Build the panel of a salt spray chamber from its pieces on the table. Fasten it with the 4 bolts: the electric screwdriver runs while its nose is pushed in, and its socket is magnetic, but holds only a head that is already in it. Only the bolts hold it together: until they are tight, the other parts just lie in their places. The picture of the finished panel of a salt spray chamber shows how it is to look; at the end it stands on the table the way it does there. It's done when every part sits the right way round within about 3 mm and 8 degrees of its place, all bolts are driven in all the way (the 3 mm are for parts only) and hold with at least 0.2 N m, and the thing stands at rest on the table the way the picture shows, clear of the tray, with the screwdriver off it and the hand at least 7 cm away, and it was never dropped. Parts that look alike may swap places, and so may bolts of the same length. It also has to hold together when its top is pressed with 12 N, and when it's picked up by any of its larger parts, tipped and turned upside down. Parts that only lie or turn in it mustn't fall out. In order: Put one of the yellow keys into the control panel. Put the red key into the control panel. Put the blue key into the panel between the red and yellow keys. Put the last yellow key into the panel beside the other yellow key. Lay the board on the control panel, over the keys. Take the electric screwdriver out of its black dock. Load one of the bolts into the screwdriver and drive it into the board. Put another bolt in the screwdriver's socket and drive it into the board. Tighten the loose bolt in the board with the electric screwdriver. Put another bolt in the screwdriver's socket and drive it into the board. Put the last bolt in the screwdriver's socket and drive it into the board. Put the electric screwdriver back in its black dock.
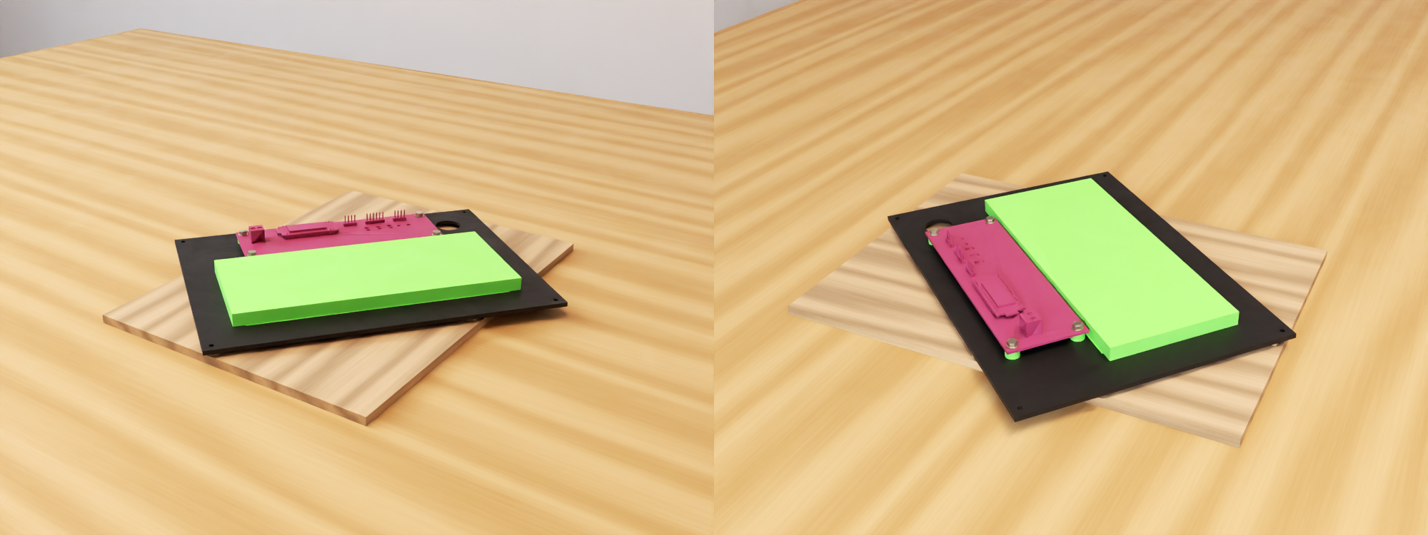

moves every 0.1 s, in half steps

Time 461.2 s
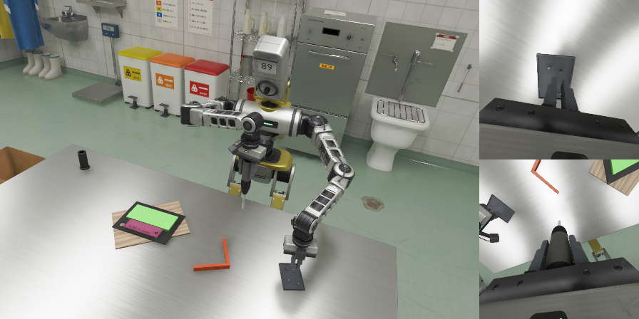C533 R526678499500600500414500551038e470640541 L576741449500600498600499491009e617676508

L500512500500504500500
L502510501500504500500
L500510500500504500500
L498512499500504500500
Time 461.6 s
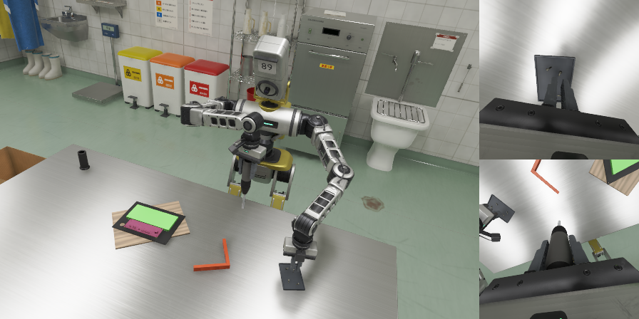C533 R526678499500600500414500551038e470640541 L576743449500600498599499488009e617677508

L498512499500504500500
L500510500500504500500
L502508501500504500500
L502510501
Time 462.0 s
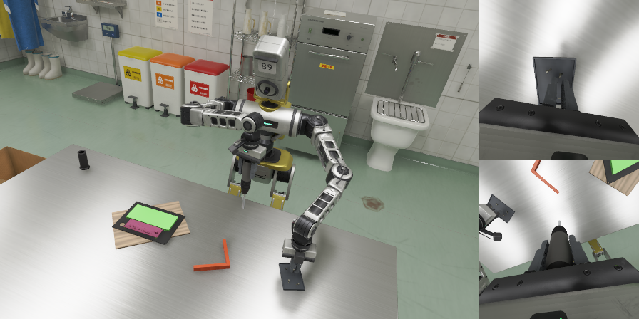C533 R526678499500600500414500551038e470640541 L576745449500600499599499485009e616678508

L502510501500502500500
L500512500
L499510502
L499506502
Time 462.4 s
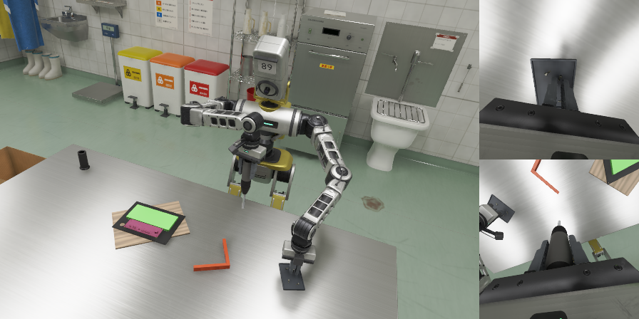C533 R526678499500600500414500551038e470640541 L576748449500600499599499485009e616679508

L499504502
L497504501
L498504499
L500504500
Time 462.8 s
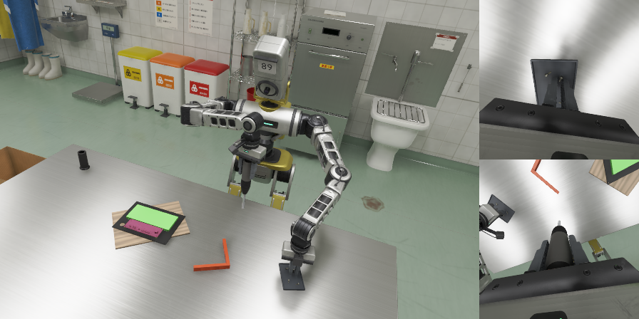C533 R526678499500600500414500551038e470640541 L576748449500600499599499485009e615680508

L502506501
hold
L500500500
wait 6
L500500500500500500503
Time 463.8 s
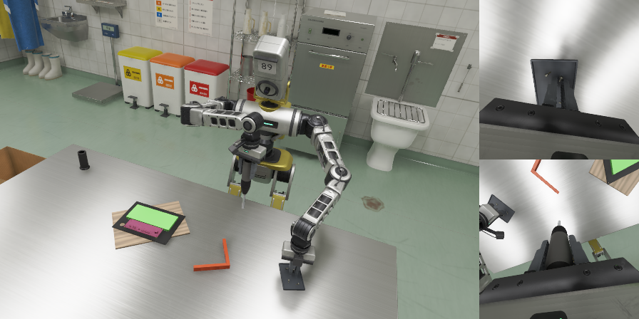C533 R526678499500600500414500551038e470640541 L576748449500600499599499485009e615680508

L502500501500500500503
L502500501500500500503
L503500499500500500495
hold
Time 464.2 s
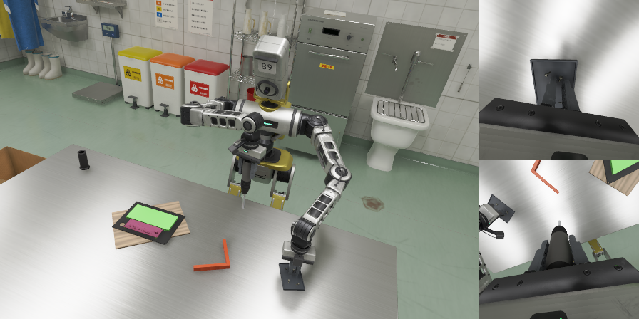C533 R526678499500600500414500551038e470640541 L576748449500600499599500484008e615680508

hold
hold
L499500502
hold
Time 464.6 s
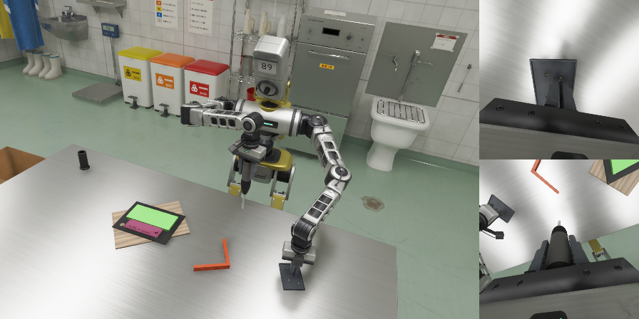C533 R526678499500600500414500551038e470640541 L576748449500600499599500485005e615680508

L500502504
L502502505
L502504505
L503504504500500500500
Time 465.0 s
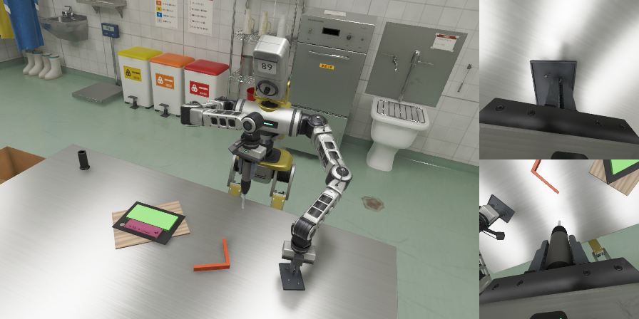C533 R526678499500600500414500551038e470640541 L576748449500600498599500485005e616680509

hold
hold
L502506501500500500497
hold
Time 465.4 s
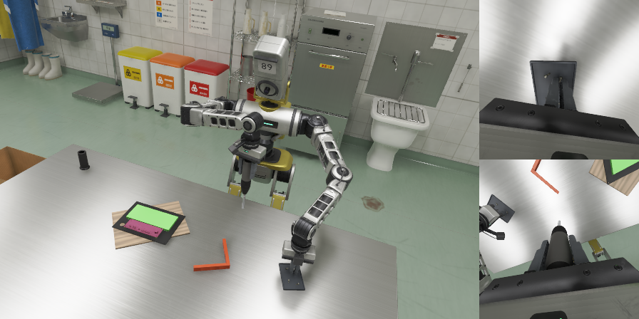C533 R526678500500600500414500551038e470640541 L576748450500600498599500485004e617680509

hold
hold
hold
hold
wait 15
